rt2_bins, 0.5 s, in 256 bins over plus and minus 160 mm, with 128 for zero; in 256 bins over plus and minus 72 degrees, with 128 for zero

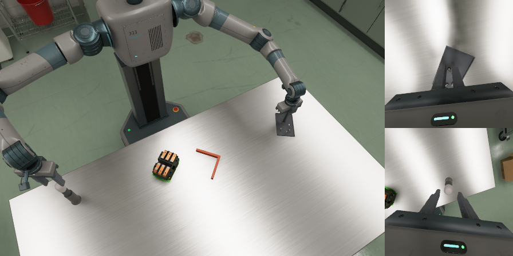R 488 -600 245, -1 1 -100, -50 -87 0, 56. L 607 548 17, 4 -1 -100, 7 100 0, 17. Base. Camera 1089 -296 1293, -46 25 -85, 48 88 0

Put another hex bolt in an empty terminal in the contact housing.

0 128 128 128 128 128 128 143 128 128 128 128 128 128 255 128 128 128
